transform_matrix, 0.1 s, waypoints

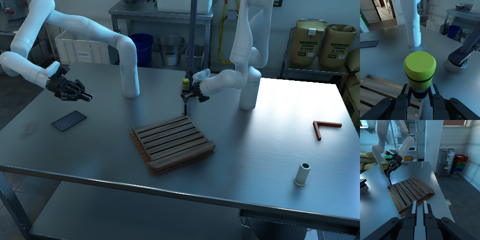R 520 -342 274, 0 93 -38, 100 0 0, 11. L 272 33 174, -48 -65 -59, -80 60 -1, 31. Camera 1415 218 914, -78 -15 -61, -19 98 0
right matrix: 0.000 1.000 -0.004 0.520 0.378 0.003 0.926 -0.342 0.926 -0.002 -0.378 0.274; gripper: 0.011
left matrix: -0.356 -0.800 -0.484 0.272 -0.465 0.600 -0.650 0.033 0.811 -0.006 -0.586 0.174; gripper: 0.031

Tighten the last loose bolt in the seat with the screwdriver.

right matrix: -0.006 1.000 -0.002 0.520 0.372 0.004 0.928 -0.342 0.928 0.005 -0.372 0.275
left matrix: -0.354 -0.807 -0.472 0.272 -0.466 0.590 -0.659 0.034 0.811 -0.014 -0.585 0.182; gripper: 0.000
